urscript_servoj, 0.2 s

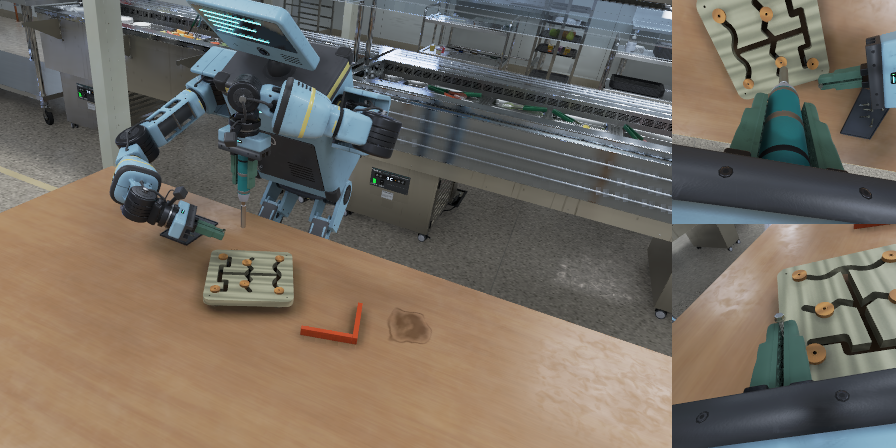R joints 95 16 -75 67 -48 74 -86, 494 55 97, -49 78 -38, 85 53 0, 3. L joints 136 31 -85 93 104 -103 64, 517 142 286, 0 0 -100, 0 -100 0, 30. Torso joints 365. Base. Camera 1470 762 838, -81 -32 -50, -42 90 11
servoj([1.6561, 0.2861, -1.3064, 1.1744, -0.8345, 1.2916, -1.5065]) # right
rq_move(249) # right
servoj([2.3688, 0.5404, -1.4758, 1.6190, 1.8208, -1.7902, 1.1134]) # left
rq_move(185) # left
set_torso([0.365])
set_base([0.000, 0.000, 0.0000])

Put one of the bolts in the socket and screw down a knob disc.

servoj([1.5562, 0.2087, -1.2129, 1.0891, -0.7604, 1.1651, -1.5479]) # right
rq_move(254) # right
servoj([2.3591, 0.5588, -1.4765, 1.6359, 1.8126, -1.7854, 1.1100]) # left
rq_move(252) # left
